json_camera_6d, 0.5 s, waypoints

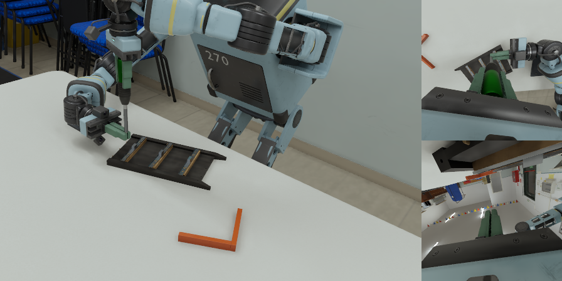R -234 -15 1190, 79 36 -50, 61 -36 71, 2. L -220 -151 1107, -8 87 48, -52 -45 73, 31. Base. Camera 1461, 8 -86 -50
{"right": {"position": [-0.234, -0.015, 1.190], "rotation": [-0.079, 0.859, 0.506, 0.610, -0.360, 0.706], "gripper": 0.002}, "left": {"position": [-0.220, -0.151, 1.107], "rotation": [-0.849, 0.192, -0.493, -0.523, -0.446, 0.726], "gripper": 0.031}, "base": [0.000, 0.000, 0.000]}

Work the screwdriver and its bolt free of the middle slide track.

{"right": {"position": [-0.234, -0.016, 1.187], "rotation": [-0.072, 0.862, 0.501, 0.617, -0.357, 0.702], "gripper": 0.017}, "left": {"position": [-0.220, -0.151, 1.109], "rotation": [-0.850, 0.204, -0.486, -0.521, -0.459, 0.719], "gripper": 0.000}, "base": [0.000, 0.000, 0.000]}
